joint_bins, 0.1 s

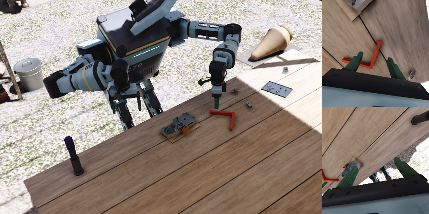R joints 138 58 -86 109 -75 104 83, 465 -299 268, 0 1 -100, -51 -86 -1, 104. L joints 119 41 -94 102 88 -86 -73, 515 191 90, 0 0 -100, -71 70 0, 70. Torso joints 360. Base. Camera 1667 -842 1288, -67 40 -62, 57 82 -8

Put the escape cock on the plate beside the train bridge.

128 128 128 128 128 128 128 240 127 134 129 125 128 128 108 150 128 128 128 128
